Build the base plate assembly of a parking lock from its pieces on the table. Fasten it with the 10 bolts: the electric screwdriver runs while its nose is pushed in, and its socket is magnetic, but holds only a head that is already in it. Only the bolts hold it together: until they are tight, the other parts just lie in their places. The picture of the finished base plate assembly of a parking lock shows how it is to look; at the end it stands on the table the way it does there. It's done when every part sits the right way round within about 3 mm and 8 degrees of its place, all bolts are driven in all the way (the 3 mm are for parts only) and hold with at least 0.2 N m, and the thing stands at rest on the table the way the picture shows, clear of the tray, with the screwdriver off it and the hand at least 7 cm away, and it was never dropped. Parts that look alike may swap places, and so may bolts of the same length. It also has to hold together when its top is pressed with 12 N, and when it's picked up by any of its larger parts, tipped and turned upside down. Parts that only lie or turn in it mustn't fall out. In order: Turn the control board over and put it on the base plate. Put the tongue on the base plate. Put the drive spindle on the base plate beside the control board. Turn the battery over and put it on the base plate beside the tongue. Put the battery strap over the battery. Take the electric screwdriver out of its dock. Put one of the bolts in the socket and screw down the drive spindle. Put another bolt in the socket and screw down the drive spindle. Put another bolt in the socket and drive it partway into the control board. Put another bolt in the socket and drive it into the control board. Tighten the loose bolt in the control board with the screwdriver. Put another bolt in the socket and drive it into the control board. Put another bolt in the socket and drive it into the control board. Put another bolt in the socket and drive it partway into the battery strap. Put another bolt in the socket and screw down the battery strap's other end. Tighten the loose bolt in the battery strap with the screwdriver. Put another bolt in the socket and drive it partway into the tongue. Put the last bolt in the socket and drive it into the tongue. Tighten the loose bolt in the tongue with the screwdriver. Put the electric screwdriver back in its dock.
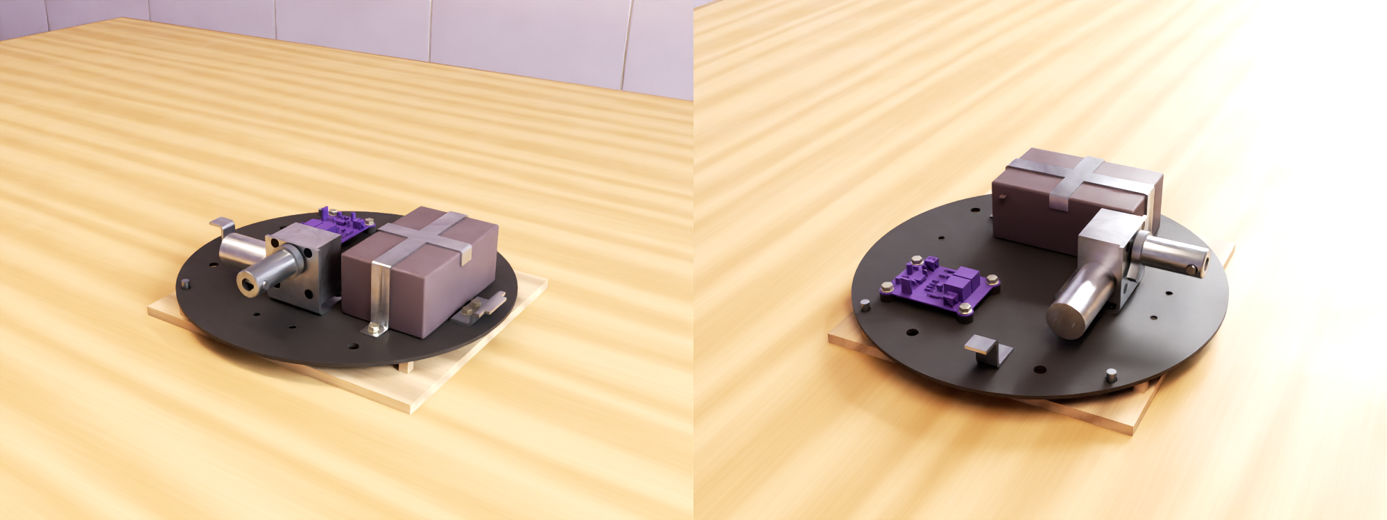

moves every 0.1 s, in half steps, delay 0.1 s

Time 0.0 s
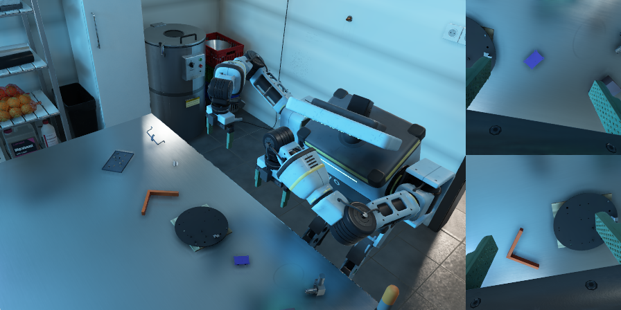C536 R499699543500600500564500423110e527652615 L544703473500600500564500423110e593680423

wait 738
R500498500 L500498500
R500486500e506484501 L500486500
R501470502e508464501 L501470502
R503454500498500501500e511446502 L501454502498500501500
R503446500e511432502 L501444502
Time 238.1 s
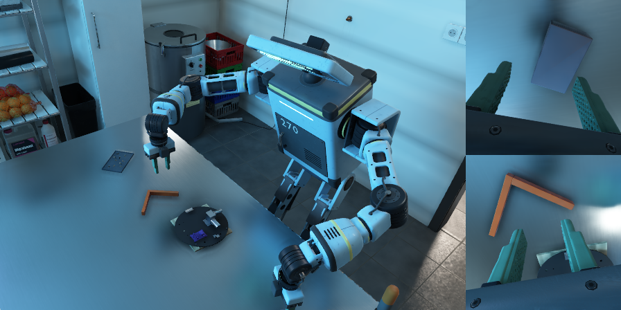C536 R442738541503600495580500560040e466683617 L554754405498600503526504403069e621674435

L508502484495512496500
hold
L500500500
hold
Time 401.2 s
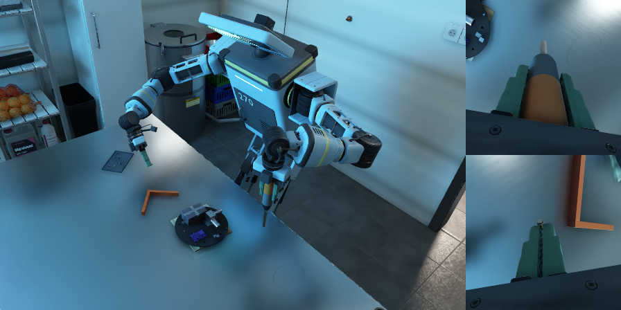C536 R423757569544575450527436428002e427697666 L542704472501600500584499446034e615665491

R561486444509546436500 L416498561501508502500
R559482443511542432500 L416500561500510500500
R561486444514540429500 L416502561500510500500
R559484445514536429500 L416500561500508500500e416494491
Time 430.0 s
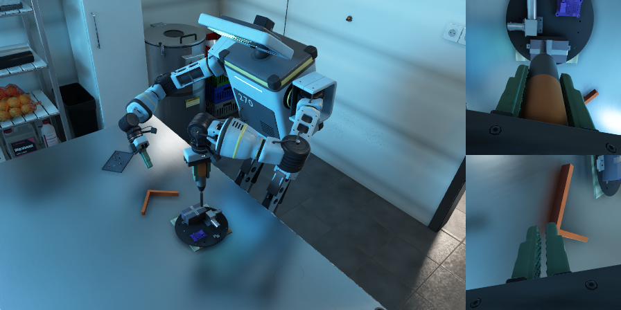C536 R423755566547570445547428449008e429704665 L486715502501600501408501462034e561672489

R453516538489436558500e488478501 L515542484500522500500
R455514537491434554500 L504536495500508500500
R454510535493430553500 L500524500
R454510535496428551500 L498510501
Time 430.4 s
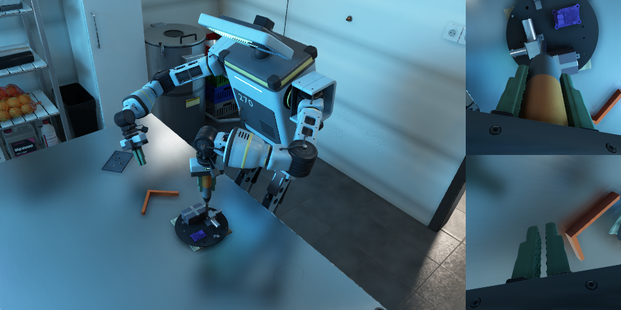C536 R414758573537582457586452482008e427700665 L490722497501600501402501482034e566676488

R454510535499426546500
R457510535501424542500e493478490
R455510537503422540500 L500498500
R453510538506422538500
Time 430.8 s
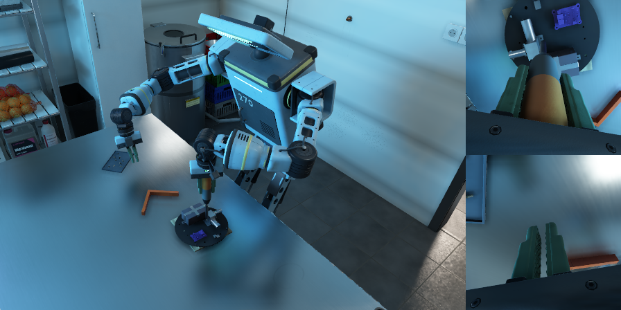C536 R403761582523594474591489541008e426696664 L490725497501600501401501483034e566677488

R455512537510420533500
R457512535513420530500
R458510534515424526500
R466508528513438520500e497486492
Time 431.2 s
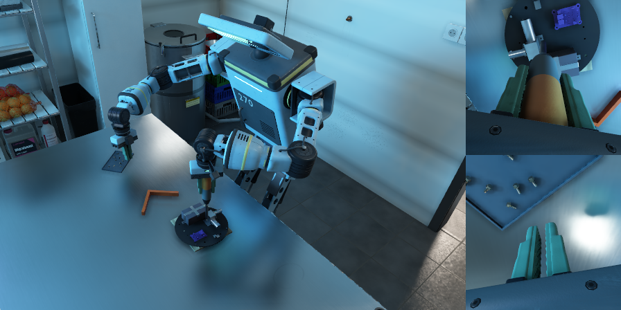C536 R395763589511599488558503581008e425693662 L490725497501600501401501483034e566677488

R477504520510456513500
R486500511505474506500
R496502505502490503500
R498500501
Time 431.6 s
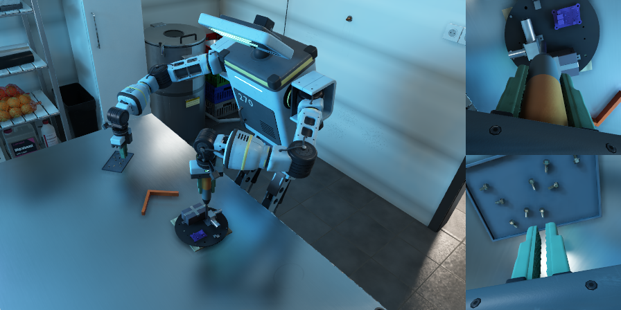C536 R388765594501600499520501598008e425691660 L490725497501600501401501483034e566677488

hold
hold
hold
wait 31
L501506502
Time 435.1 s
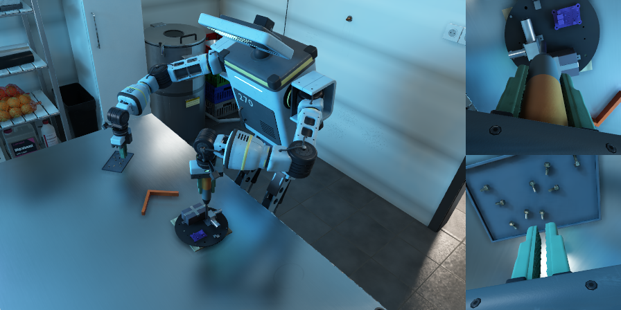C536 R388765595500600499518501598008e425691661 L490725497501600501401501483034e566677488

L504516502
L505522504
L506520505
L505516504
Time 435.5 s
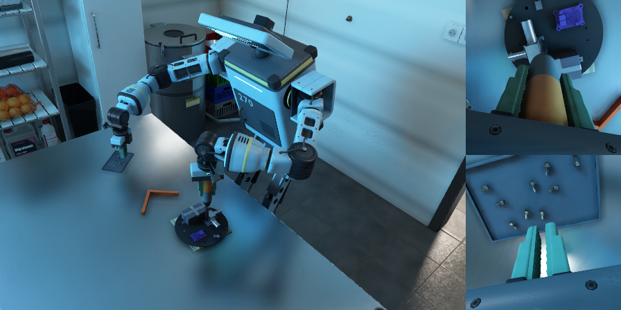C536 R388765595500600499518501598008e425691661 L491728497501600501401501483034e567678488

L503510500
L500504500
hold
hold
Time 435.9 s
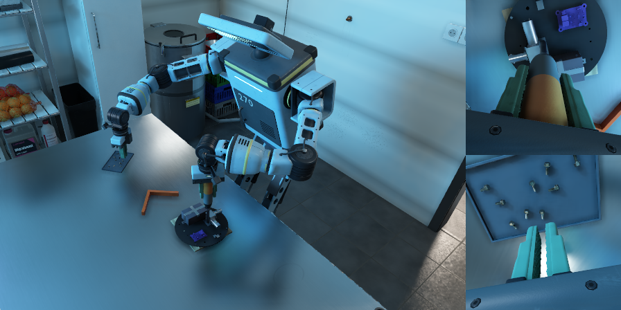C536 R388765595500600499518501598008e425691661 L491731498501600501401501483034e567680488

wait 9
L500500500
hold
L500502500
L500502500
hold
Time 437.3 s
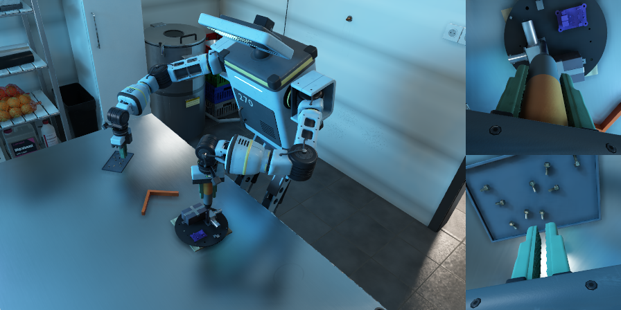C536 R388765595500600499518501598008e425691661 L491731498501600501401501483034e567680488

hold
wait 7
L500502500
L500508500
L501514502
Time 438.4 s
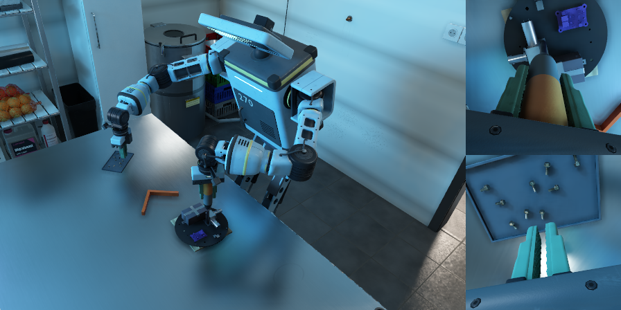C536 R388765595500600499518501598008e425691661 L491732498501600500401501483034e567680488

L501518502
L500518500
L500512500
hold
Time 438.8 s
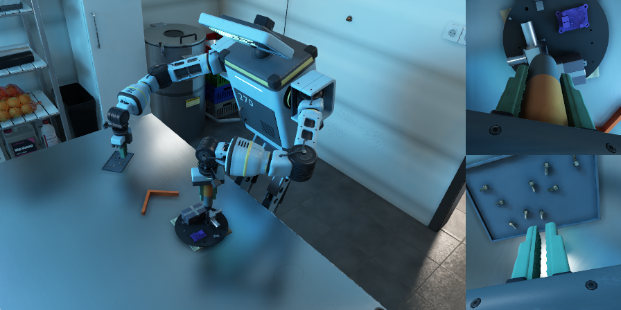C536 R388764595500600499518501598008e425691660 L491734498501600500401501483034e567681489

hold
hold
hold
hold
